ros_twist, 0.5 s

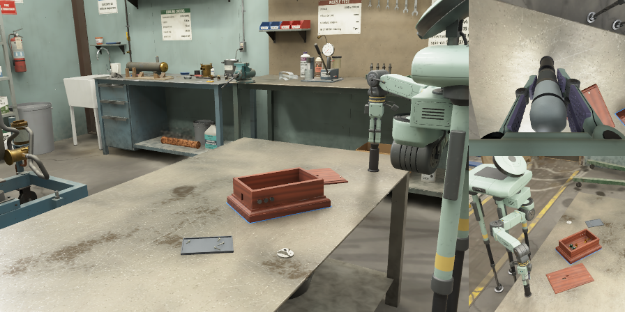R 508 -537 909, 0 0 -100, -21 98 0, 35. Base. Camera -55 1309 1359, 55 -79 -27, -82 -57 -3

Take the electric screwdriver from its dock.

twist: {linear: {x: 0.000, y: -0.001, z: 0.018}, angular: {x: 0.00, y: 0.00, z: 0.00}}
gripper: {position: 0.000}
cmd_vel: {linear: {x: 0.000, y: 0.000}, angular: {z: 0.000}}
